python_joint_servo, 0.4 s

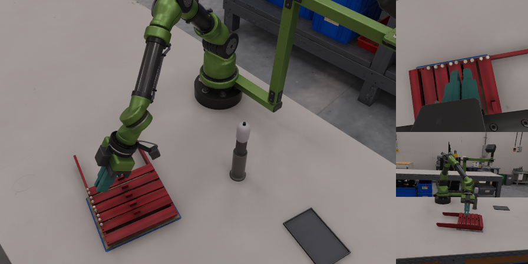R joints -8 36 19 91 -64 44 62, 545 142 107, 51 -13 -85, -25 -97 0, 6. Camera 744 731 910, -45 -51 -73, -75 67 0
arm.servo_j([-0.139, 0.636, 0.333, 1.593, -1.109, 0.769, 1.078])
arm.gripper.move(0.006)

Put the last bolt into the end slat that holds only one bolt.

arm.servo_j([-0.164, 0.684, 0.294, 1.610, -1.146, 0.706, 1.161])
arm.gripper.move(0.000)
